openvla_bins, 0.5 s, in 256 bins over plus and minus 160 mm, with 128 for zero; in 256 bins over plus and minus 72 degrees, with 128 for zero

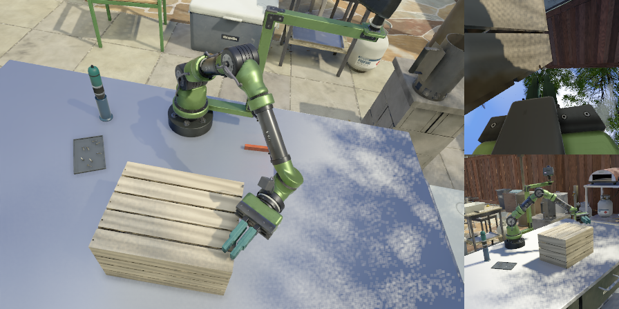R -2 199 634, -63 64 -44, 78 54 -33, 11. Camera 840, 12 -62 -77

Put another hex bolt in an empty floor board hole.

56 102 115 134 156 131 29
